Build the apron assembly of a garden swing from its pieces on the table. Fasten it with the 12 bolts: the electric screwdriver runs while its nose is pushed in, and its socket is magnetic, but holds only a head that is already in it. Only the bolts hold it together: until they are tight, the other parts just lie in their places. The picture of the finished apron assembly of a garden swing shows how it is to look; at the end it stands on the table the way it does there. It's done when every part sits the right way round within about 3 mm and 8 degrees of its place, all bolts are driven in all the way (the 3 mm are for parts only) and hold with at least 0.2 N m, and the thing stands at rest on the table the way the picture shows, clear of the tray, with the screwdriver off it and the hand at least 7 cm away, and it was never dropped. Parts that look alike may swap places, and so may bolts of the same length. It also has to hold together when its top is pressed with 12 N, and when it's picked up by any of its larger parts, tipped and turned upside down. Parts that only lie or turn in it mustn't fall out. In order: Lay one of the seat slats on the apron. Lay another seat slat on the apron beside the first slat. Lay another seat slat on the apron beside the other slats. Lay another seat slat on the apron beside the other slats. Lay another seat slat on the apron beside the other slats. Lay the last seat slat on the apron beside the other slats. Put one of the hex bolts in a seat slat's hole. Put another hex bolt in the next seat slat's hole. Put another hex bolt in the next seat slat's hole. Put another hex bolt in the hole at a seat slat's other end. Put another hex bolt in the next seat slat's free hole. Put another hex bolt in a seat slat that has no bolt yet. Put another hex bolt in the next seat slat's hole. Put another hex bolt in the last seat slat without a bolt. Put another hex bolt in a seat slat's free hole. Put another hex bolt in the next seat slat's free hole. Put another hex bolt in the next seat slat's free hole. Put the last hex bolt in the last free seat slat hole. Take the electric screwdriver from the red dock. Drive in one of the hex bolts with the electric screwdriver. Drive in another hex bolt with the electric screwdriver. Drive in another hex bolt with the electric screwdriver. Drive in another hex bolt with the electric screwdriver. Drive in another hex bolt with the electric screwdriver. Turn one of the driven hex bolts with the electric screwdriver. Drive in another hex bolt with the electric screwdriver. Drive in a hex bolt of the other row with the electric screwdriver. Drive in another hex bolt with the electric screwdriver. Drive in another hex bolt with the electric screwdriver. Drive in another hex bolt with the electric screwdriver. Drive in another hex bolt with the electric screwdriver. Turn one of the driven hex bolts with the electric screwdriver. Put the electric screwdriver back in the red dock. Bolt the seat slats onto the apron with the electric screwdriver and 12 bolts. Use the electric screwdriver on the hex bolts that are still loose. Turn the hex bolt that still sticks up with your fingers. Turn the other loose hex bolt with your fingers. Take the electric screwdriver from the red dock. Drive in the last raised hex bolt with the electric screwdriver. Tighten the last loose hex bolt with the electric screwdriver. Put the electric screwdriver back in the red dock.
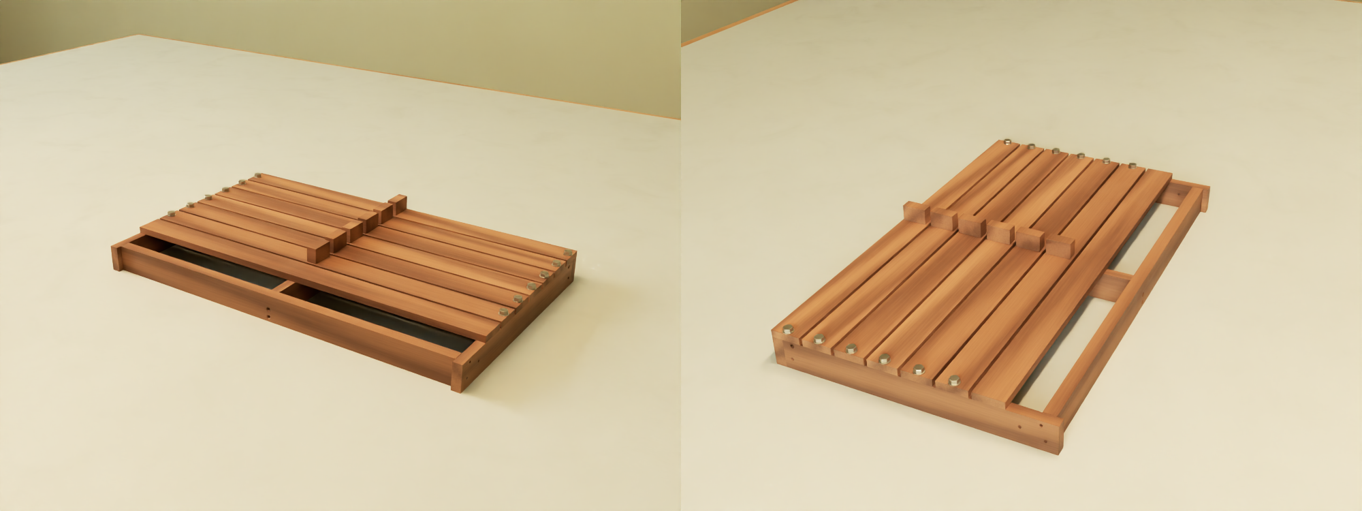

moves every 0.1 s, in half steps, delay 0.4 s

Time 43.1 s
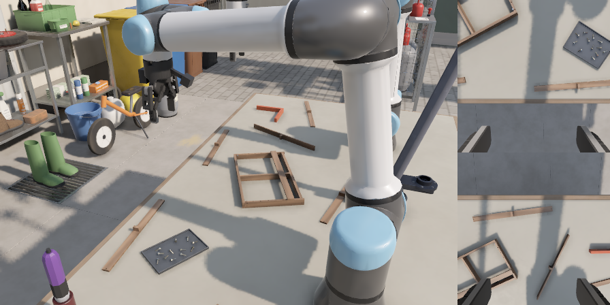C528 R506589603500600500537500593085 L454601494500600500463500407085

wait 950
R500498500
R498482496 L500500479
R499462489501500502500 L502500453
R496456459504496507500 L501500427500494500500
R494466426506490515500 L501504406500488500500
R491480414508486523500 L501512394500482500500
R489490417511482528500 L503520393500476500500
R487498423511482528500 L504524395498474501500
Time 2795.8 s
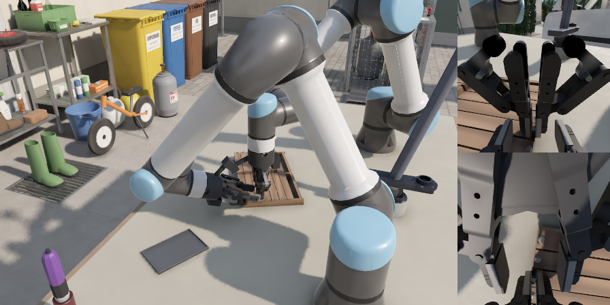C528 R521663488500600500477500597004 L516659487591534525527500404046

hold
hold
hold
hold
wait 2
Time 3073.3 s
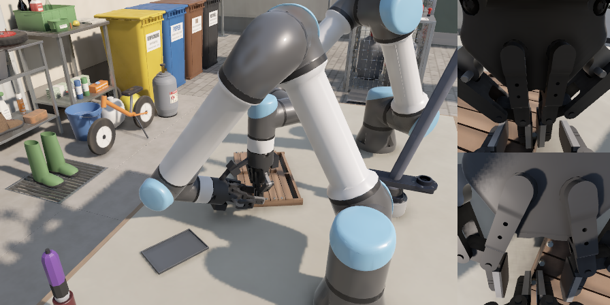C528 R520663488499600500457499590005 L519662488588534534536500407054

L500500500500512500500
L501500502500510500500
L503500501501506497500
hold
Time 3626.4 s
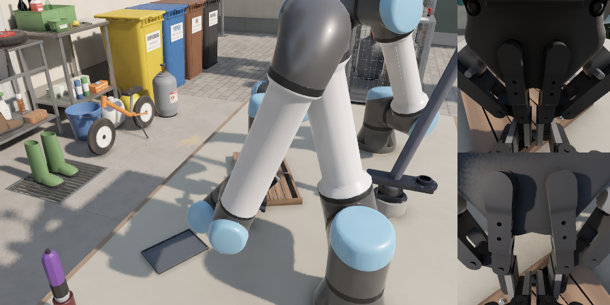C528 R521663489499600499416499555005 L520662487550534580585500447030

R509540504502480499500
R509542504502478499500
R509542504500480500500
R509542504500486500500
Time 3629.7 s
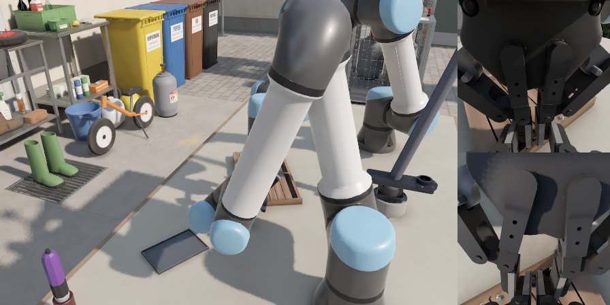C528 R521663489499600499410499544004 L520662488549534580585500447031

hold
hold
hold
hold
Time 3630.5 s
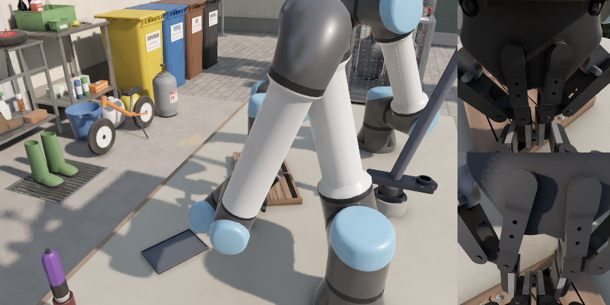C528 R521663489499600499410499544004 L520662488549534580585500447031

hold
hold
hold
hold
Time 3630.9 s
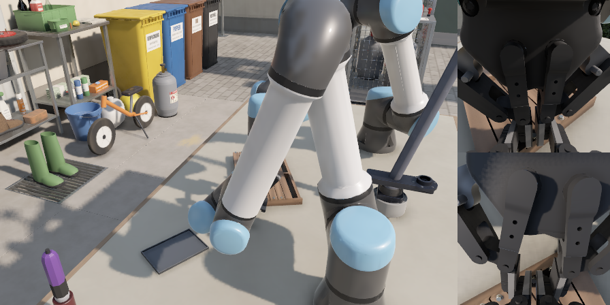C528 R521663489499600499410499544004 L520662488549534580585500447031

hold
hold
hold
hold
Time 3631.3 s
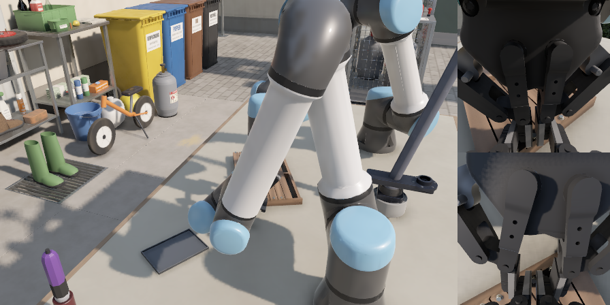C528 R521663489499600499410499544004 L520662488549534580585500447031

hold
hold
hold
hold
hold
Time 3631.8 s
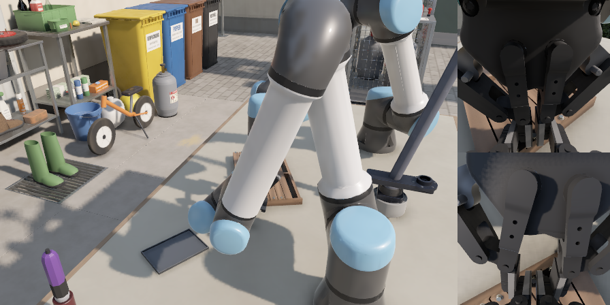C528 R521663489499600499410499543004 L520662488549534580585500447031

hold
hold
hold
hold
hold
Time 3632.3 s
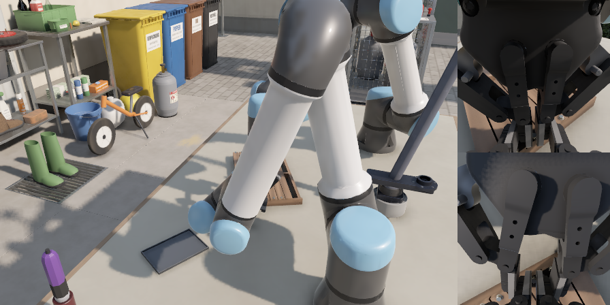C528 R521663489499600499410499543004 L520662488549534580585500447031

L497500499499504498523
hold
L499500498500502500500
hold
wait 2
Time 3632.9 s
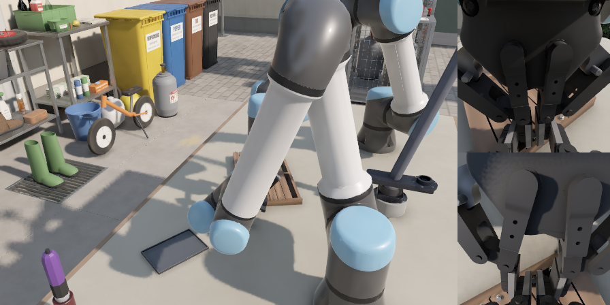C528 R521663489499600499410499543005 L520662487550534580585500447044

L500500500
L497500495
L492500489
L488498482
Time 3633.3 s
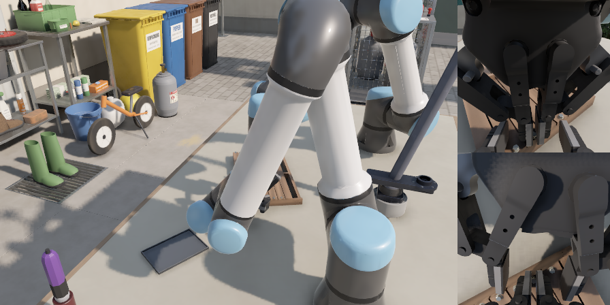C528 R521663489499600499409499542005 L520662487550534580585500447054

L488498477
L486498478
L488498482
L494498489
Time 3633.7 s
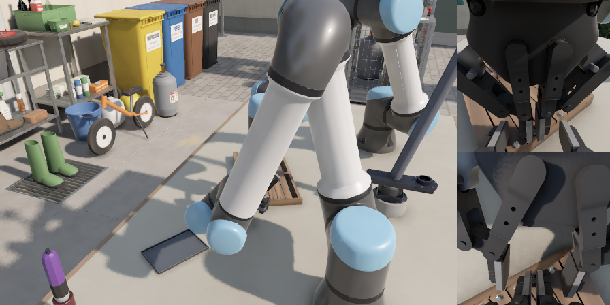C528 R521663489499600499409499542005 L518662486550534580585500447054

L498498496
hold
hold
hold
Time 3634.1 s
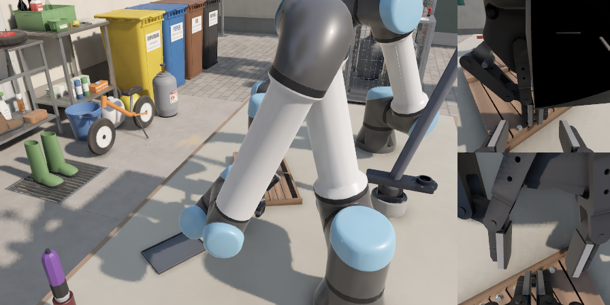C528 R521663489499600499409499542005 L516661481550534580585500447054

hold
hold
hold
hold
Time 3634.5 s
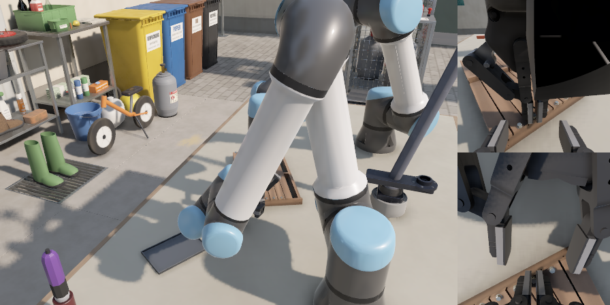C528 R521663489499600499409499542005 L515661481550534580584500446054

hold
hold
hold
hold
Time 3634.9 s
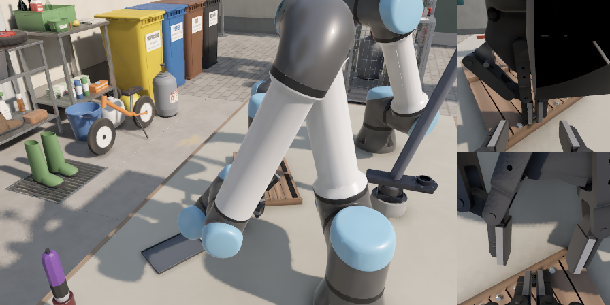C528 R521663489499600499409499542005 L515661481550534579584500446054

hold
hold
hold
hold
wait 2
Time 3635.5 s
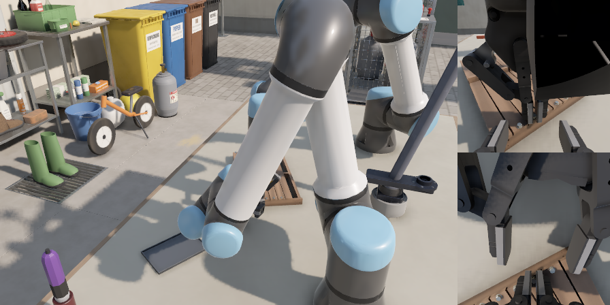C528 R521663489499600499409499542005 L515661481550534579584500446054

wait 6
R509540504502496499500
R509540504502494499500
R509540504499492498500
R509540504499490498500
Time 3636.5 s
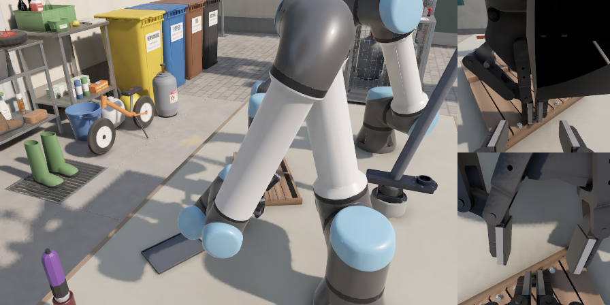C528 R521663489499600499409499542005 L515661481550534579584500446054

R509540504502490499500
R509540504502490499500
R509540504502490499500
R509540504502490499500
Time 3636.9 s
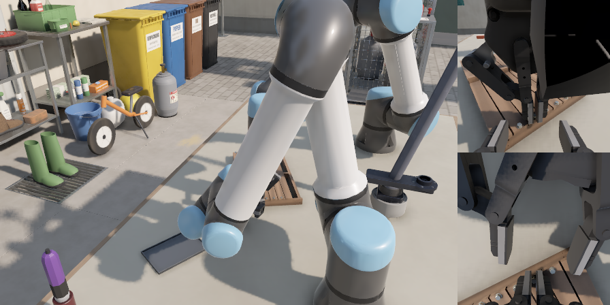C528 R521663489499600499408500539005 L516661481550534579584500446054

hold
R509540504499494498500
hold
hold
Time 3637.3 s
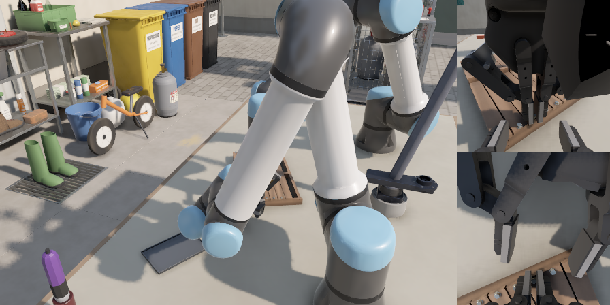C528 R521663489499600499406499534005 L516661481550534579584500446054

R509540504502498499500
hold
hold
hold
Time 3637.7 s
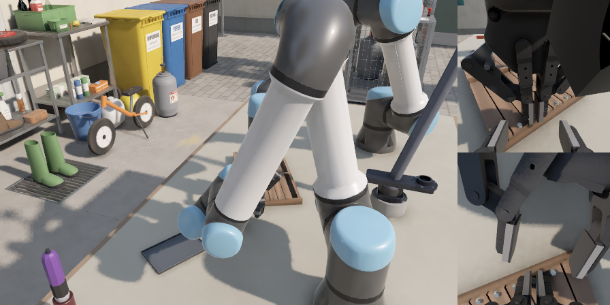C528 R521663489499600499405499532005 L516661481550534579584500446054

hold
hold
hold
hold
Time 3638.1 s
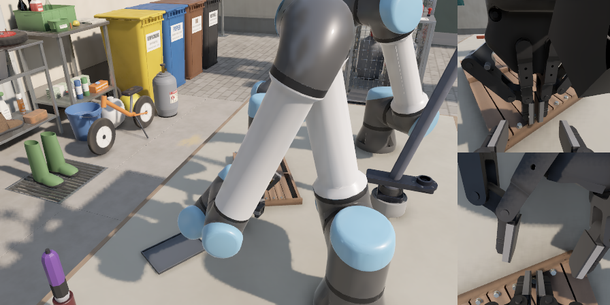C528 R521663489499600499405499532005 L516661481550534579584500446054

hold
hold
hold
hold
